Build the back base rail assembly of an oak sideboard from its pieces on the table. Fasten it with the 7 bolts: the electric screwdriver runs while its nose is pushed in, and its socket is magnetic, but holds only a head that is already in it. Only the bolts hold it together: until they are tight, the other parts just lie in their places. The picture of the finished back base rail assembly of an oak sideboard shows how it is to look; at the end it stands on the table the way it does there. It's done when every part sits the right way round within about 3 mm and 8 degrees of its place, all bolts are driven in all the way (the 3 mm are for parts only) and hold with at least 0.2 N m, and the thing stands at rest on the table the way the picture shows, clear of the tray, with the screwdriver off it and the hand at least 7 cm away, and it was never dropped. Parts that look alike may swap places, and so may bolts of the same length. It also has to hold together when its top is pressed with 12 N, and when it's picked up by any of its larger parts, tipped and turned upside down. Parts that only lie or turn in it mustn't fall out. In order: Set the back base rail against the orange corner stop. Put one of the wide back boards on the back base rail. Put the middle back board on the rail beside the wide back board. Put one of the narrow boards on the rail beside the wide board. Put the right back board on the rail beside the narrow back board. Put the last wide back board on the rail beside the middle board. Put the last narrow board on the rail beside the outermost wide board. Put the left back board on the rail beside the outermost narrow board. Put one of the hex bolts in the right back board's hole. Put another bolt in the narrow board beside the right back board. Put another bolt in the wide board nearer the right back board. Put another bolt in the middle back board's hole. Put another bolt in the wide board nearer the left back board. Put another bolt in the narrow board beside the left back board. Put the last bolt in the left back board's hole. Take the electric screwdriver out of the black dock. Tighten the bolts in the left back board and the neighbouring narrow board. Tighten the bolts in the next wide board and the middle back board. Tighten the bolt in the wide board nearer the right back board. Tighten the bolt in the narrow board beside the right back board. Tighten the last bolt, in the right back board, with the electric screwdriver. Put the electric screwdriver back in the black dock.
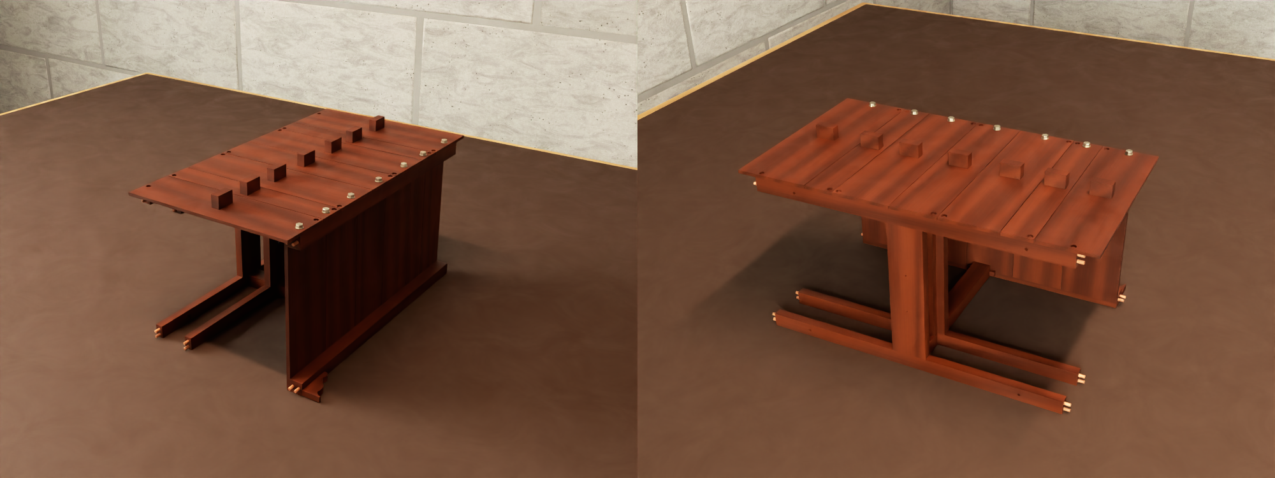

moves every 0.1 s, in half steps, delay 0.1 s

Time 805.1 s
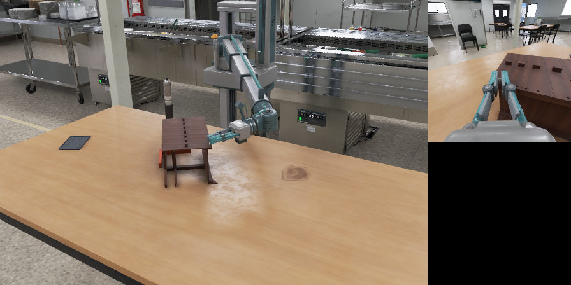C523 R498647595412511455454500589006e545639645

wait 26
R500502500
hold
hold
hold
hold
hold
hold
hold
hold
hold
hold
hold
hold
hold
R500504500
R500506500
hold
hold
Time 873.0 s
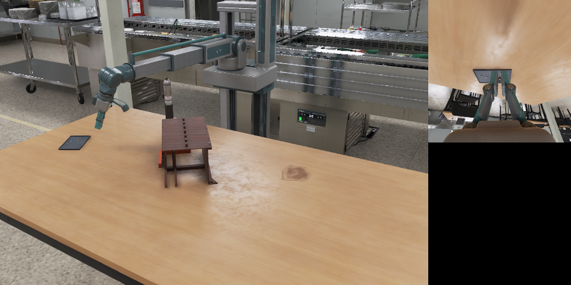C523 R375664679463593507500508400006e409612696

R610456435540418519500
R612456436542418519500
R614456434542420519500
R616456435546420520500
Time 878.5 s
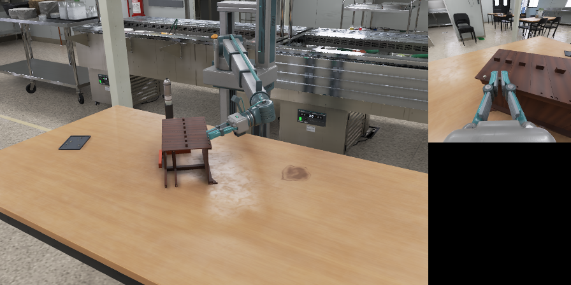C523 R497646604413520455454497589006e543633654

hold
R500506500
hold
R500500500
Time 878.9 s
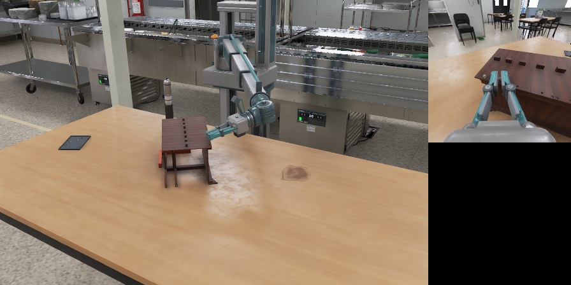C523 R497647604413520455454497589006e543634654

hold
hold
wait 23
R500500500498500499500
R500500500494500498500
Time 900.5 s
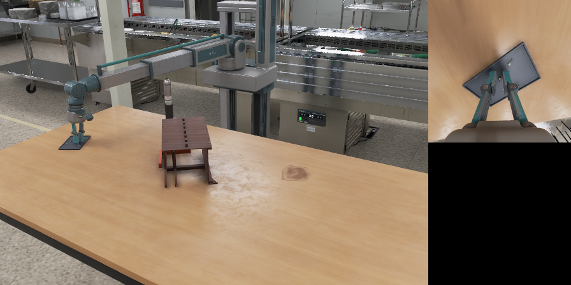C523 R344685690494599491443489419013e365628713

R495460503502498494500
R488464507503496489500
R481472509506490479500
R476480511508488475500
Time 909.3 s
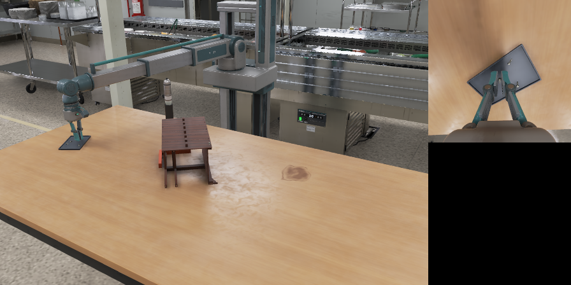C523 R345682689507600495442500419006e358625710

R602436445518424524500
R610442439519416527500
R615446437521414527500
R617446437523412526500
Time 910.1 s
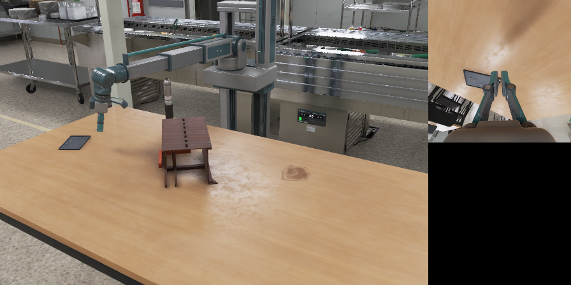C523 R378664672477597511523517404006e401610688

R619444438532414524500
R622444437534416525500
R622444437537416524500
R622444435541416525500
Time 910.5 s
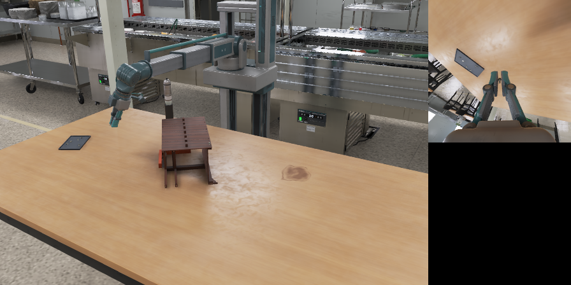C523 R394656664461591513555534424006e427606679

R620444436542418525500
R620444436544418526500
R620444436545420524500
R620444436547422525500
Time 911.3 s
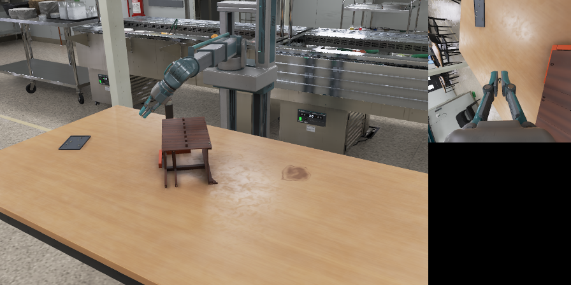C523 R432638643429571504570569516006e474600666

R619452438554430535500
R623458439553430539500
R625466438554432542500
R628476436554434543500
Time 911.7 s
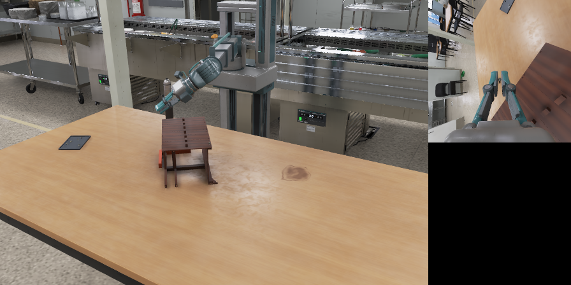C523 R451630633418557493543569558006e496600662

R629486433555438546500
R630496429556440548500
R632506429556442550500
R630520429557444553500
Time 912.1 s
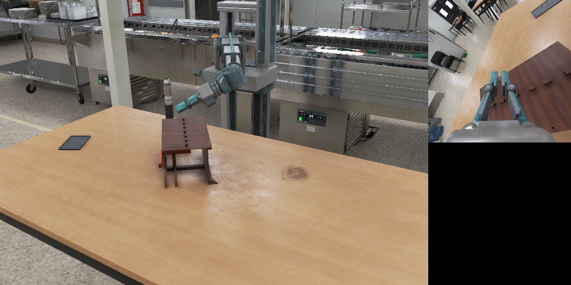C523 R470628623411540479504554584006e518606660

R628534430557448555500
R621544432556452557500
R612556436552456557500
R584560444542464548500
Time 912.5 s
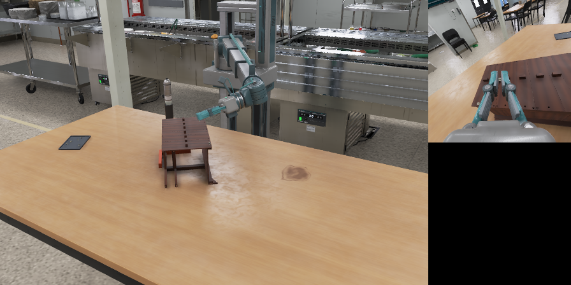C523 R489633612410523464469522592006e537618658

R549562454529476534500
R516554469517486520500
R496542480
R491530489
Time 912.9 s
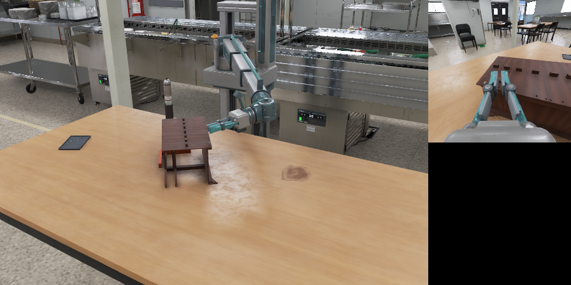C523 R497642606412512455455501589006e545632656

hold
R495508496
hold
hold
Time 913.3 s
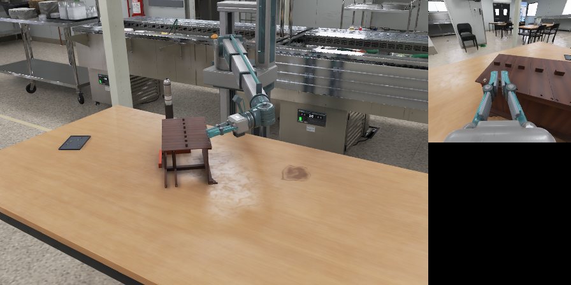C523 R496645604412512454454500589006e544636655

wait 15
R500502500502500501500
R500506500503500503500
R500508500
R500508500
R500506500
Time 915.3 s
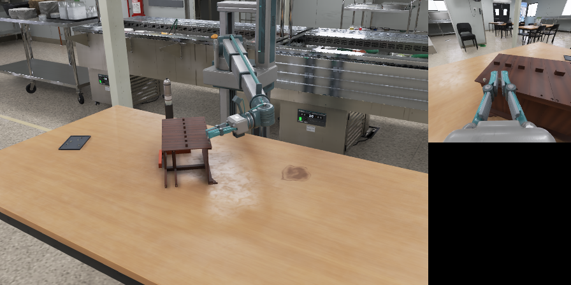C523 R496645604412512454454498589006e543637655

R500506500
hold
R502506499
R502506499
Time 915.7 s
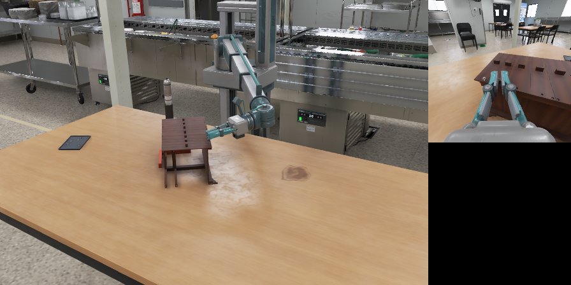C523 R496646604412512454454498589006e543638655

R502508501
hold
hold
hold
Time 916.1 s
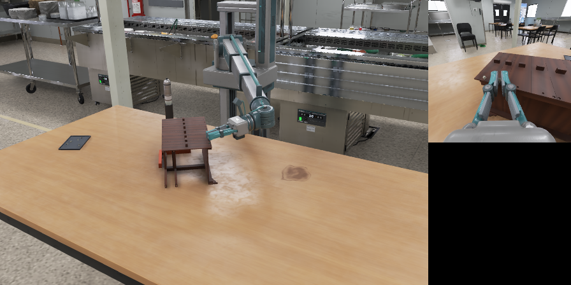C523 R496647604412511454454498589006e544638655

hold
hold
hold
hold
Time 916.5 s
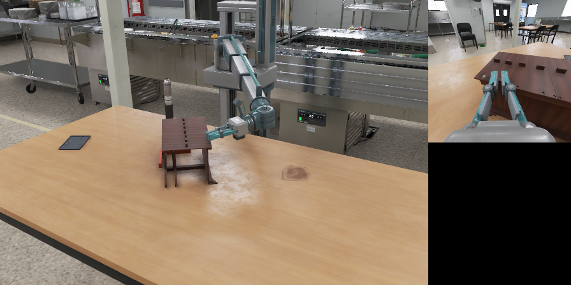C523 R496647604412512454454498589006e544639655

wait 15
R500502500502500501515
R500502500502500501507
hold
R500500500
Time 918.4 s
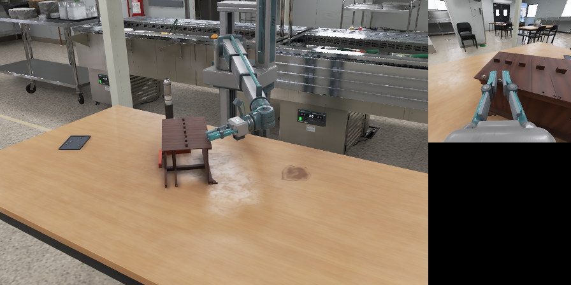C523 R496648604412512454454497589018e544639655

hold
hold
hold
hold
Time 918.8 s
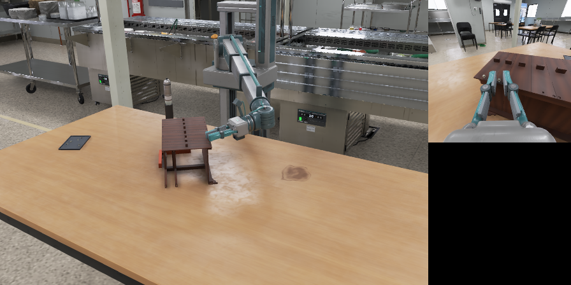C523 R496648604412512454454497589013e544639655

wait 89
R509494505
R520486510
R536470519498500499500
R546454527499500498500
R522448538486508485500
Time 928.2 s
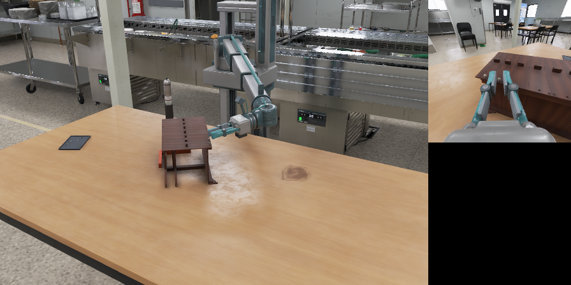C523 R499645606412512454454497589013e546637656

R479452548470518468500
R433464557454528453500
R405474559444534443500
R394480560440538442500
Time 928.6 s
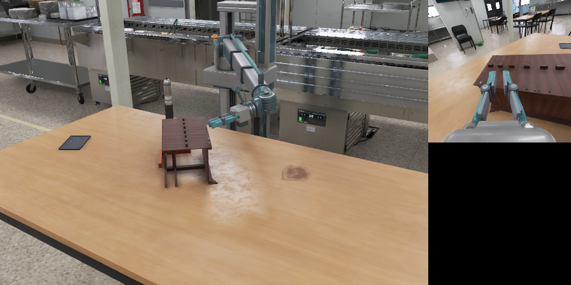C523 R496638613411520460463518591013e546628660

R392486559438542442500
R390488559440546444500
R388488560439550446500
R388488560441552447500
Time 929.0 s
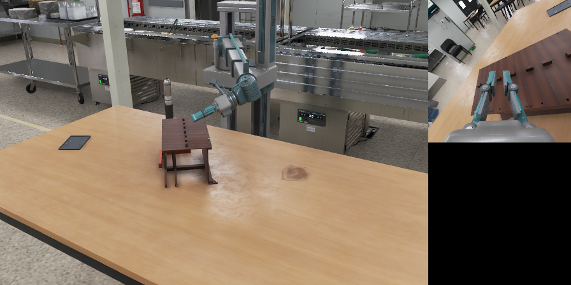C523 R480636622411536470494554584013e531617664

R388488560443556447500
R392490559444556450500
R397490557443558453500
R398490553442562457500
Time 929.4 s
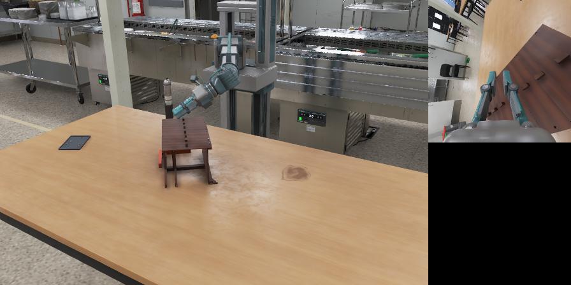C523 R463634631417552481533573560013e513607666

R401492551443564460500
R399490551443566462500
R398492553442566464500
R393494555440568469500
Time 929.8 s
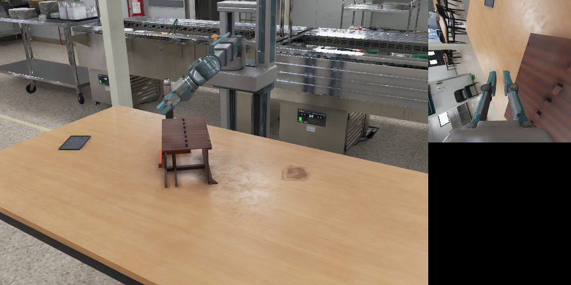C523 R447633639425565490563575521013e495599669

R393494557441568474500
R390500559442570476500
R393504557442572476500
R393510555445574475500
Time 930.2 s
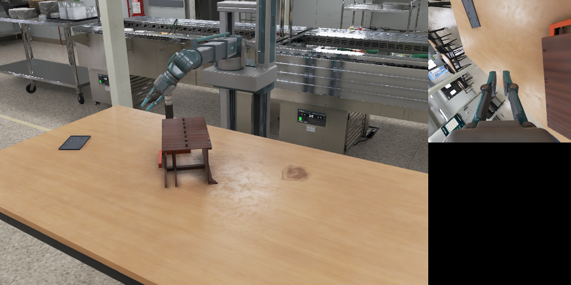C523 R431632648432573494572564474013e477594675

R394514553445574473500
R394520552447574474500
R396526552450574472500
R399532551450576472500
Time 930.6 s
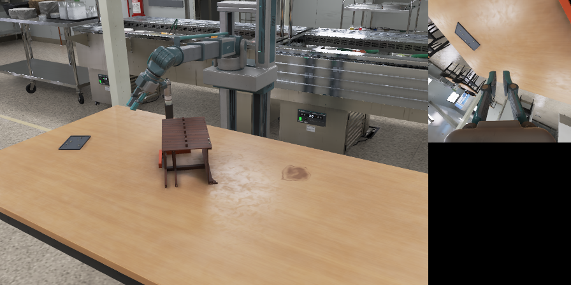C523 R415635656441581496561541432013e458592681

R401536549452578471500
R403538550454578471500
R404540548456580472500
R405542551456580472500
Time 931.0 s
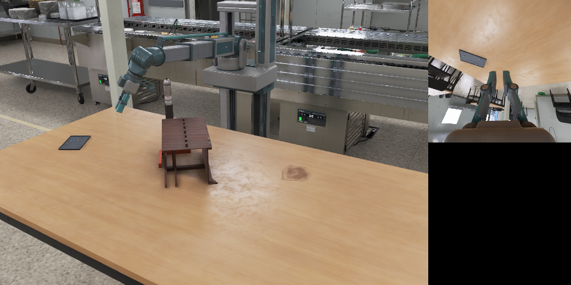C523 R400640664452588496531513406013e439593688

R405546553458580473500
R405548553461582471500
R405550553461582471500
R406548549463582472500
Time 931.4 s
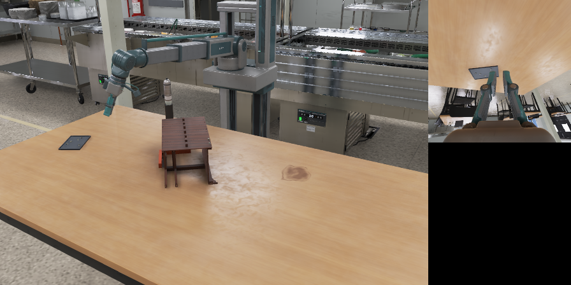C523 R387646671462592494495492400013e421597696

R406548549464582472500
R406546547465584471500
R404546548467584471500
R402544548468584469500
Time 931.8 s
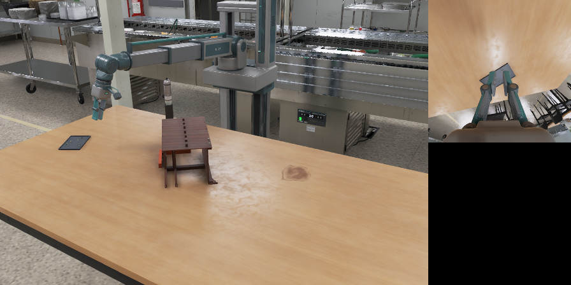C523 R371655679475596489446477419013e402601704

R402542548469584470500
R404542546470584468500
R406544547470584468500
R406546549471584466500
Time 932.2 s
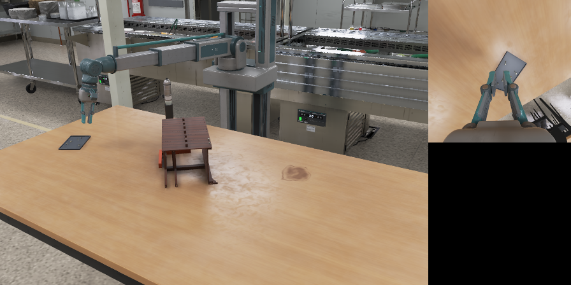C523 R357661686484597482414478455013e384607714

R406546549473584467500
R409552545473582467500
R414560541472576468500
R432564532477560474500
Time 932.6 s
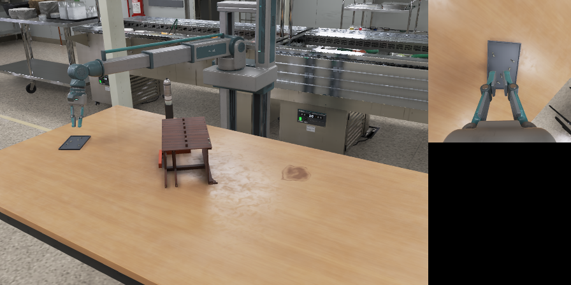C523 R342669693491596473400491499013e367614724

R456560522484538483500
R478546510492520491500
hold
R498512501
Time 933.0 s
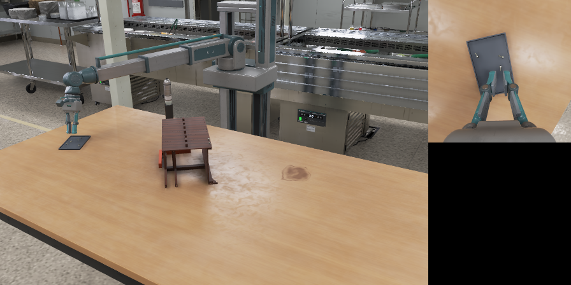C523 R335678696494594466402501521013e358623732

hold
hold
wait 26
R498508493
R495516482500498500500
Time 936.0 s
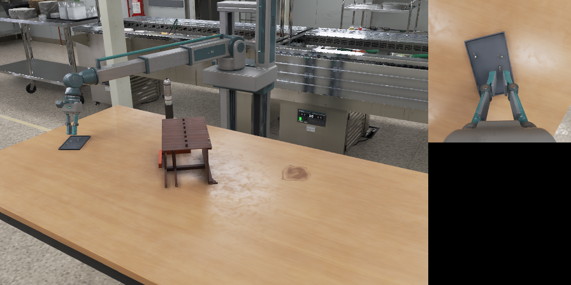C523 R335678696494594466402501522013e358624732

R494526473
R492532470501496502500
R493530475
R495526484
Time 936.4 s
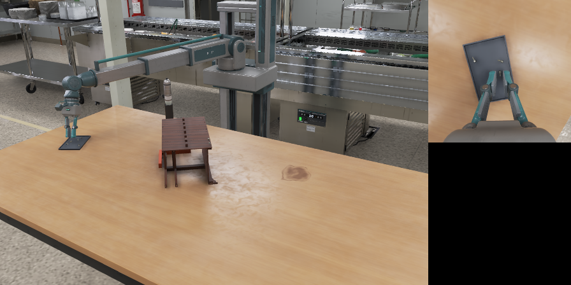C523 R335681693494594466402501521013e357627729

R497518489
R500514494
hold
hold
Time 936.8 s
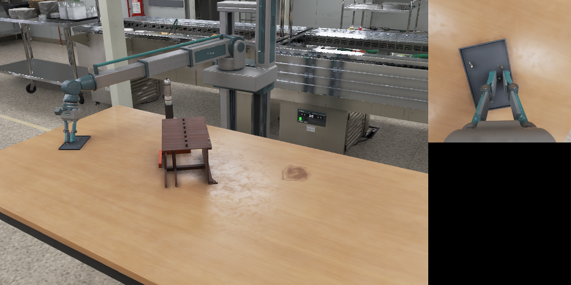C523 R334685691493594467402500520013e356630726

hold
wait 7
R500502500499500498500
R500502500499500498493
R500502500499500498493
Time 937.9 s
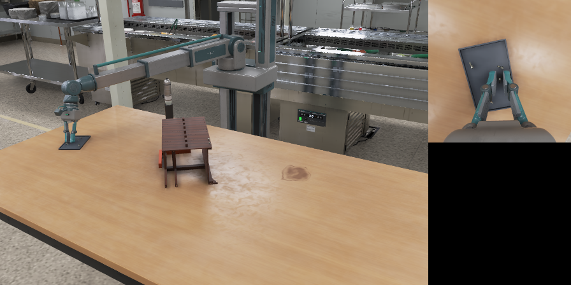C523 R334685691494594466402500520013e356630726

R500502500500500500493
R501502498500500500488
hold
hold
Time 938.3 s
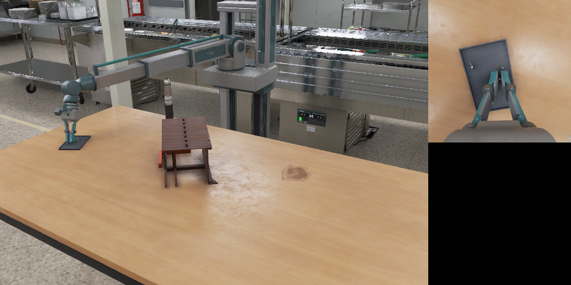C523 R334685691494594466402501520006e356631727

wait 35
R500498500
R502482499502498501500
R507462496503492503500
R531448487511474512500
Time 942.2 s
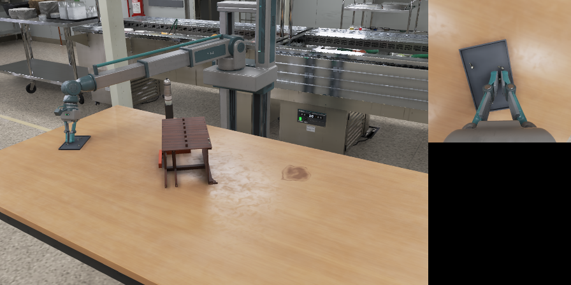C523 R334685691494594466402501520006e356630726

R558444476521452521500
R581448466529434530500
R593452461534424533500
R596454458533420535500
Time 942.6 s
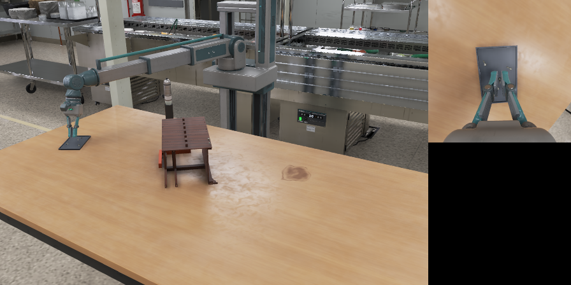C523 R341677688492596473400492500006e363622721

R596458458533418535500
R597460456536416534500
R596456458536416534500
R596456458536416532500
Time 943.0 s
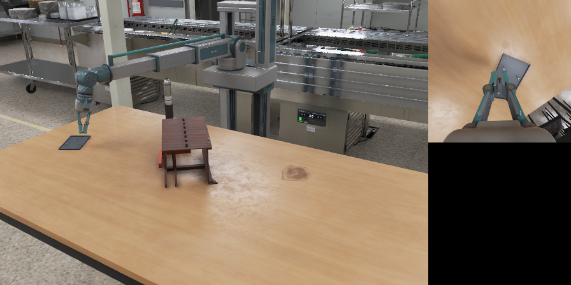C523 R355670682483597485413478456006e381616709

R598458459539416531500
R600460459539416531500
R601460457541418529500
R601460457541418529500
